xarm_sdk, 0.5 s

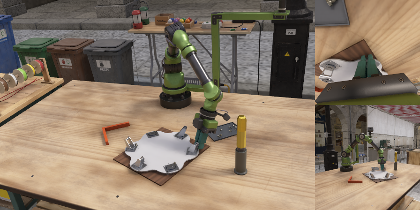R 397 248 30, 27 -22 -94, 62 78 -1, 8. Camera 1436 589 783, -80 -39 -45, -39 92 -10
arm.set_servo_cartesian([396.6, 247.9, 30.3, -179.6, 20.5, 141.5])
arm.set_gripper_position(76)

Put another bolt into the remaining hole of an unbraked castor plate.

arm.set_servo_cartesian([396.6, 247.8, 30.3, -179.6, 20.3, 141.5])
arm.set_gripper_position(212)
